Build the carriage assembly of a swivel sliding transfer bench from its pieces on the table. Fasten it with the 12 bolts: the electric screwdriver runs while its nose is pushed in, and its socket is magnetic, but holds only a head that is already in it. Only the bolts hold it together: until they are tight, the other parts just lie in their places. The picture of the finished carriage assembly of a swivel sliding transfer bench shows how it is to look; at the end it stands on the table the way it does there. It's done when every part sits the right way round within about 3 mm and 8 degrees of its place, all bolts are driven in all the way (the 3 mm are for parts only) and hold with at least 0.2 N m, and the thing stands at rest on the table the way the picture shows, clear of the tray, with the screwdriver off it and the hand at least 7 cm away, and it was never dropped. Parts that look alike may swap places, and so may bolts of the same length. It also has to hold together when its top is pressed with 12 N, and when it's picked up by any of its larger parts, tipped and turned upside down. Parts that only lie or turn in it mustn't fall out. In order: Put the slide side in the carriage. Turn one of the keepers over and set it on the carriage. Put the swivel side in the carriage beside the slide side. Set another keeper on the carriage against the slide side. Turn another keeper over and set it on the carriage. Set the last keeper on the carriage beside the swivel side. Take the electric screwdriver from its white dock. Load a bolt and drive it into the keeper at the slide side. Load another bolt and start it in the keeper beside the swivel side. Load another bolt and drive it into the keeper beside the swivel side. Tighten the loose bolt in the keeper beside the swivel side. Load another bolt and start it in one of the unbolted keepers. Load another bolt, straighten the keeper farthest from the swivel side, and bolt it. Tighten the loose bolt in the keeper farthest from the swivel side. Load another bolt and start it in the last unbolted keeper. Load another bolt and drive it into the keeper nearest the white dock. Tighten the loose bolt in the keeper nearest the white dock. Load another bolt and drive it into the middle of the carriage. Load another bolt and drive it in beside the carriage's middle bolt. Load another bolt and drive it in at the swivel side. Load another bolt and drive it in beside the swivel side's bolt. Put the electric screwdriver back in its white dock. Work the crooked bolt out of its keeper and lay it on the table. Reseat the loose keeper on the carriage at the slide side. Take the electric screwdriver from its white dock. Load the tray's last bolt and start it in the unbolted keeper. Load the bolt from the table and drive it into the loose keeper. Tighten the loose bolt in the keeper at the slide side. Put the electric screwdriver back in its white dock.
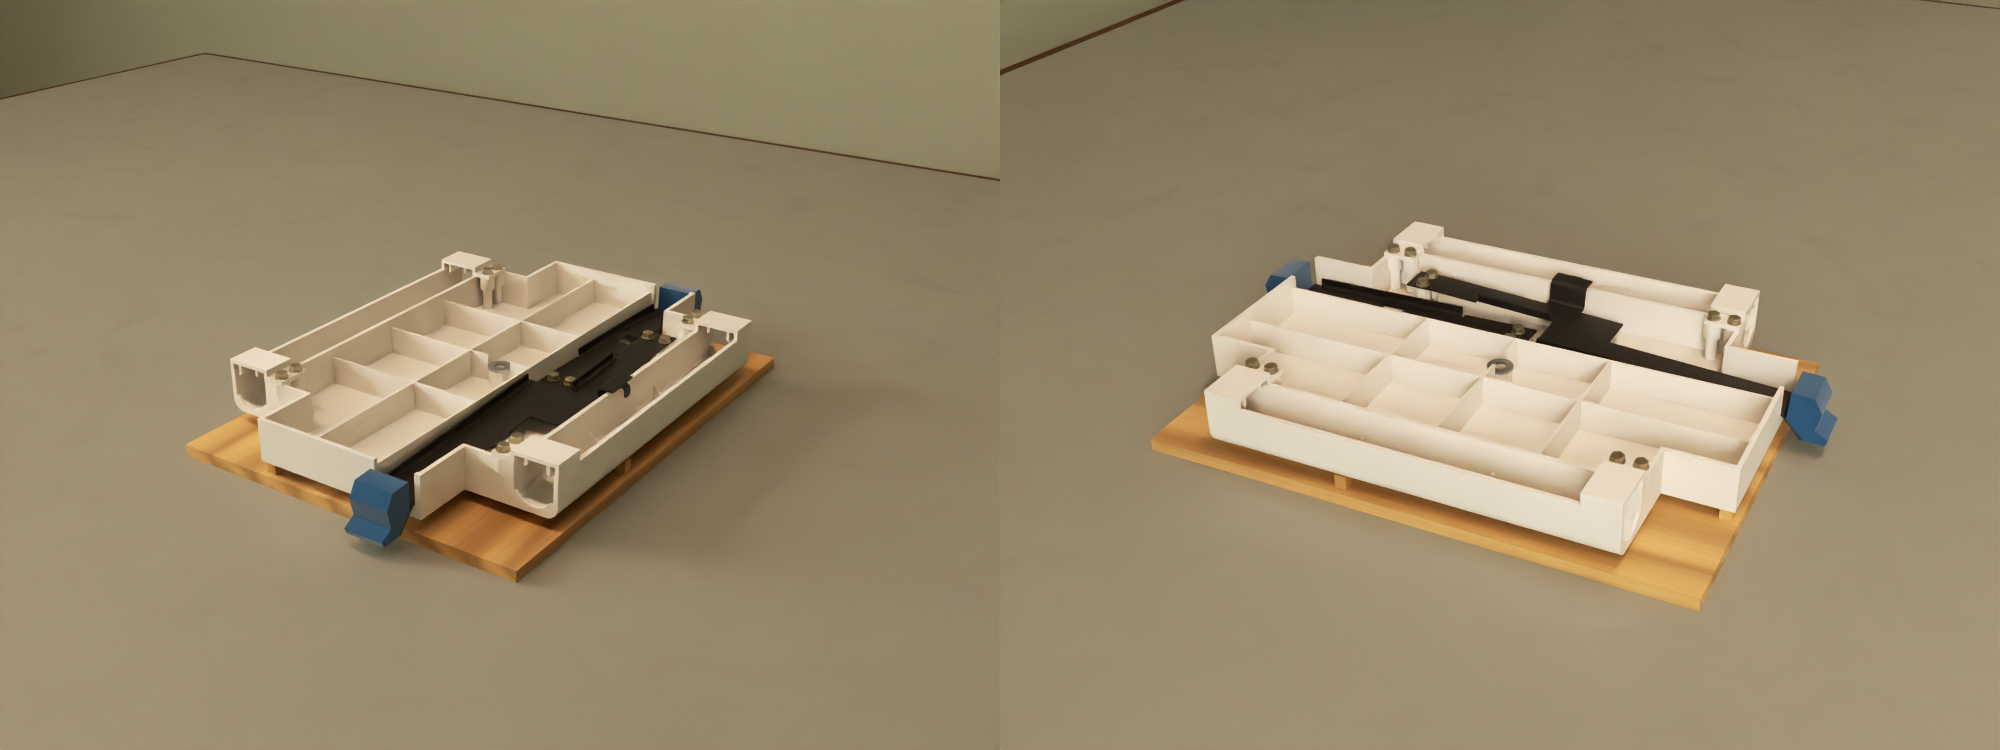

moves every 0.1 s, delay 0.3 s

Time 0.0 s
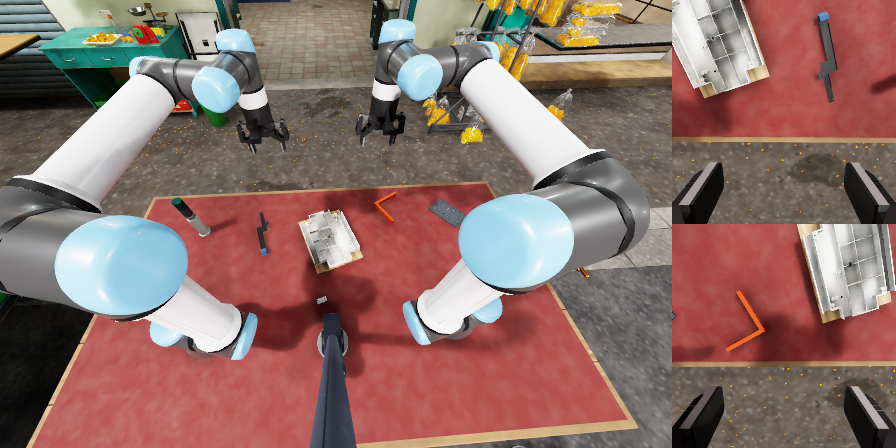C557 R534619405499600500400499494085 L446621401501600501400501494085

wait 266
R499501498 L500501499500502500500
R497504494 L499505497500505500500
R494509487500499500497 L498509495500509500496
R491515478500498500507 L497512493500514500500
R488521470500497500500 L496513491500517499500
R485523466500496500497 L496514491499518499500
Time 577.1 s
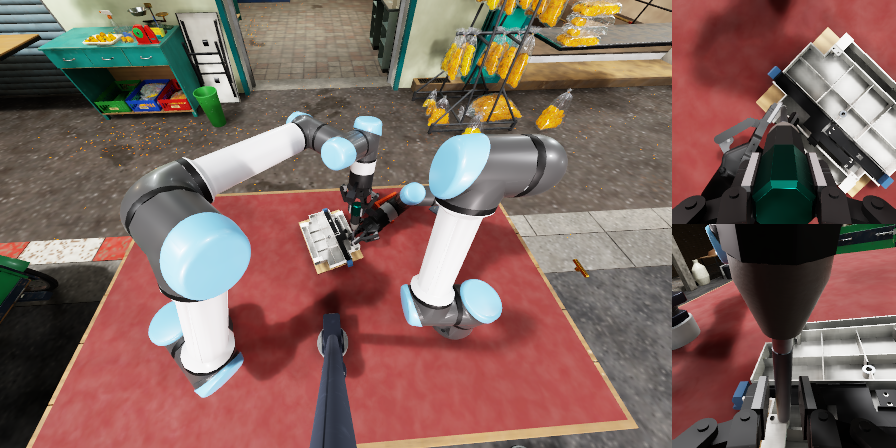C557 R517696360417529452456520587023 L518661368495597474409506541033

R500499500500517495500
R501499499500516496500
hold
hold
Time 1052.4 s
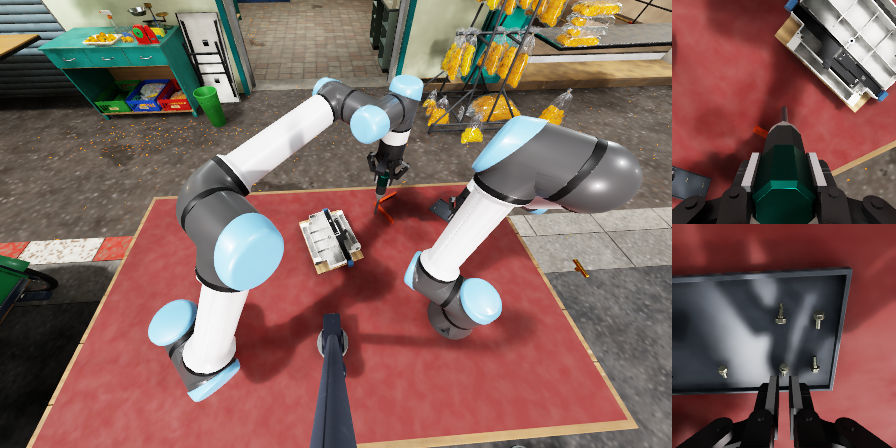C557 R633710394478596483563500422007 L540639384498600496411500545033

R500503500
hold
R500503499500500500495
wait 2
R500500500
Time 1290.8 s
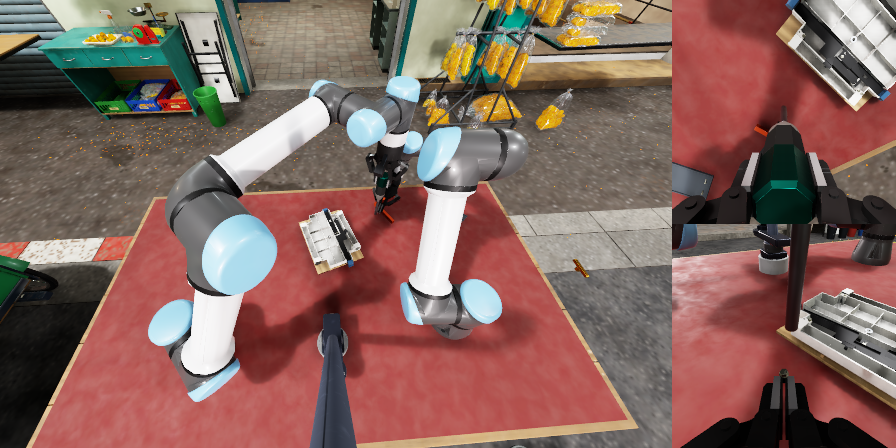C557 R544690390459540418410499544002 L539638382500600498411501545033

hold
R500500500
hold
hold
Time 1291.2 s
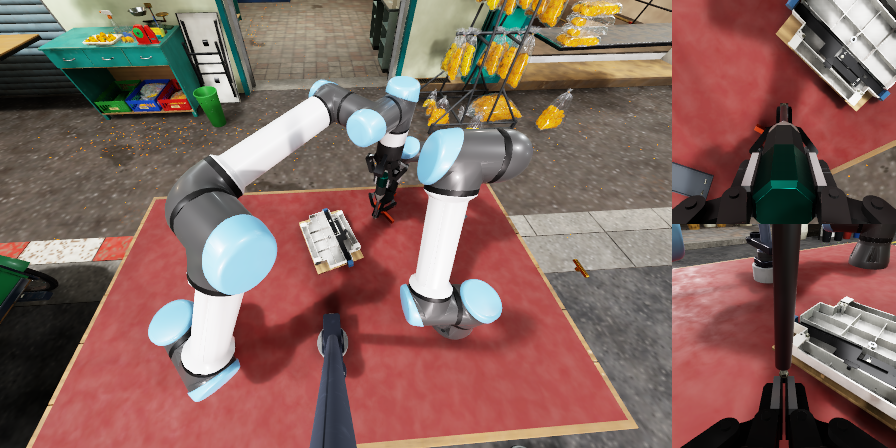C557 R541690385458540418411499545002 L539638383500600498411501545033

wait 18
L500500500
L499503498
L498504497
hold
hold
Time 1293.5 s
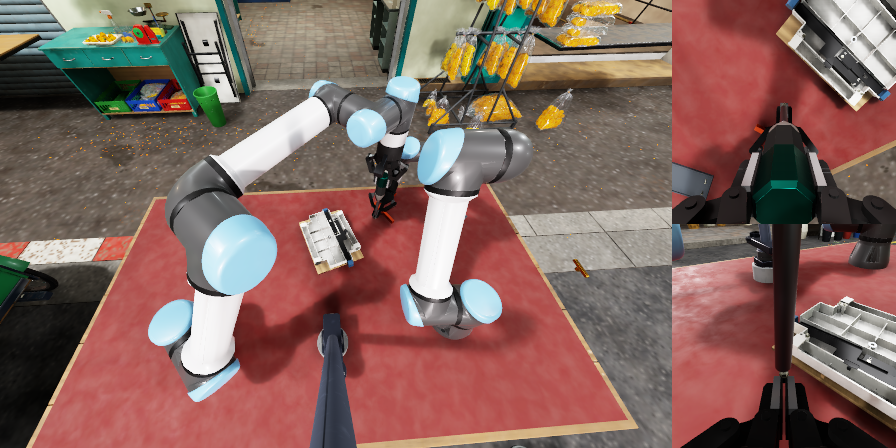C557 R541690385458540418411499545002 L539639382500600498411501545033

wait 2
L500500500
hold
L500500500
hold
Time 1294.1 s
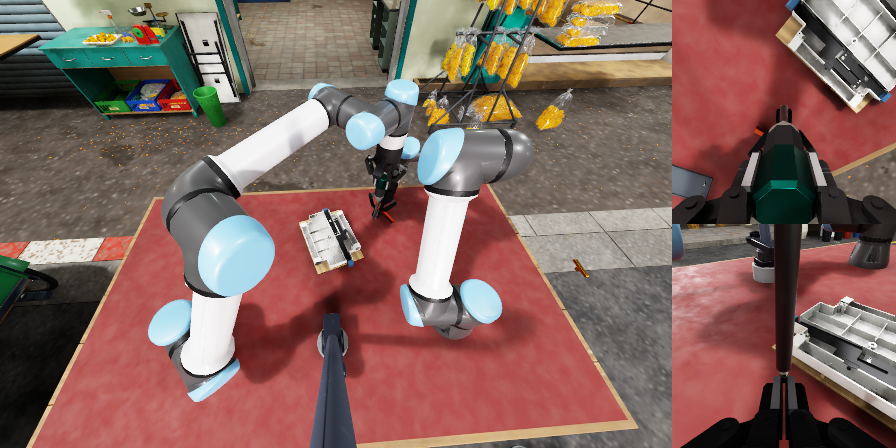C557 R541690385458540418411499545002 L539640382500600498411501545033

L500500500
hold
hold
L500500500
hold
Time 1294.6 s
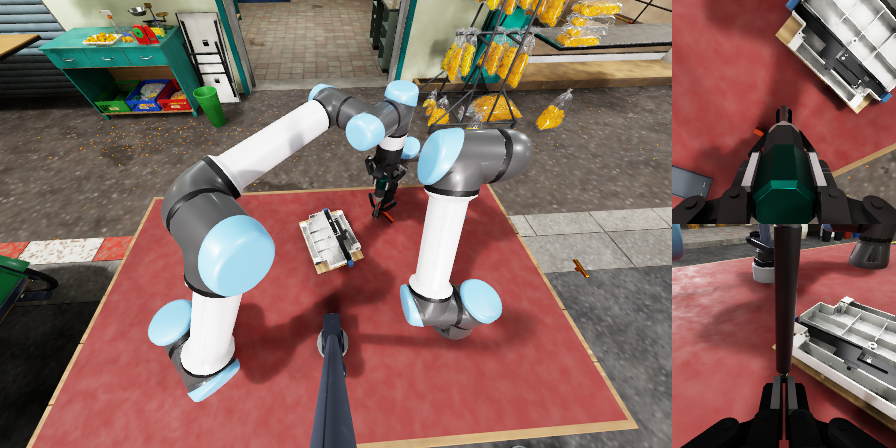C557 R541690385458540418411499545002 L539641382500600498411501545033

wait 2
L500500500
hold
L500500500500498500500
L500500500500491500500
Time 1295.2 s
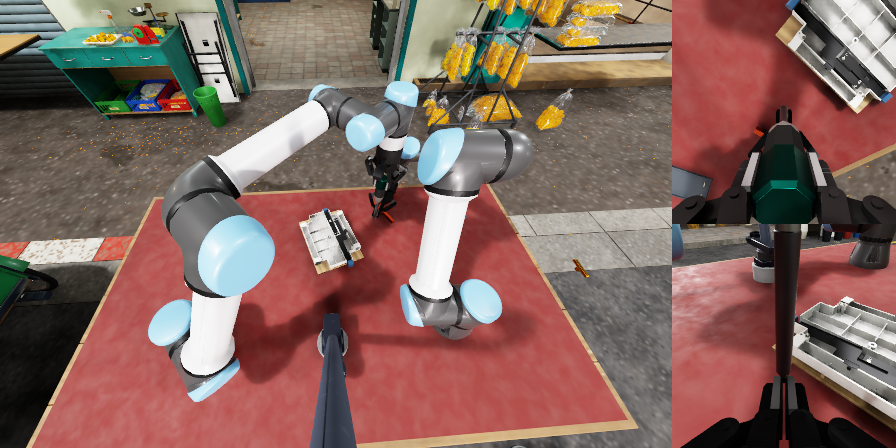C557 R541690385458540418411499545002 L539641382500600498411501545033

L500500500500484500500
L500499500500482500500
R500499500 L500499500500482500500
L500500500500482500500
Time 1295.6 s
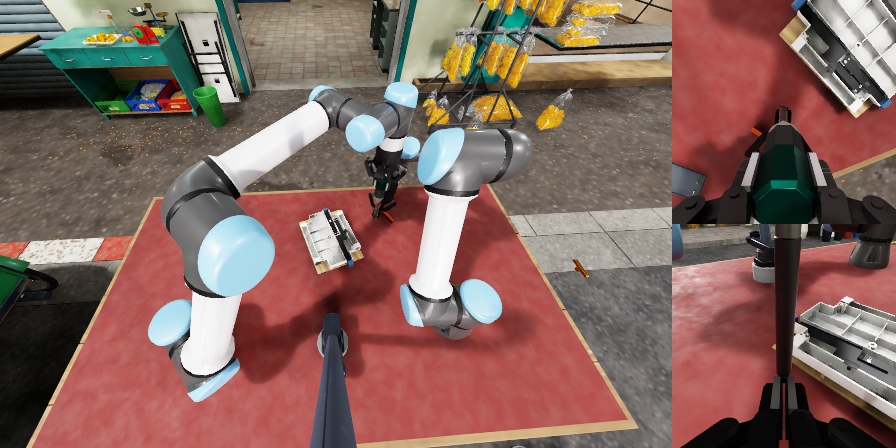C557 R541690385458540418411499545002 L539641382500600498405501533033

L500500500500482500500
L500500500500482499500
L500500500500487499500
L500500500500501500500
